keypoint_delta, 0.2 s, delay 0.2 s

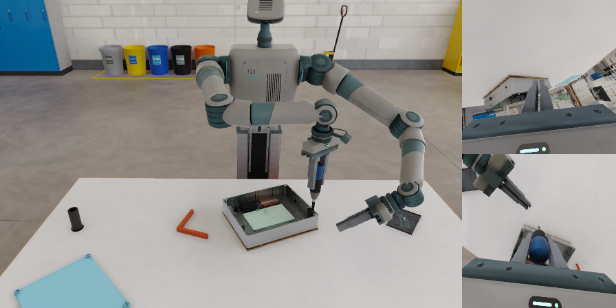R 288 636 1012, 0 100 -1, -80 -1 -60, 37. L 389 802 983, -84 54 0, -16 -25 -96, 6. Base. Camera 896, 0 46 89, 100 1 0

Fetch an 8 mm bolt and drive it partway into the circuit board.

R476502561472500479529501525 L559491537515523498536544490 B500500500
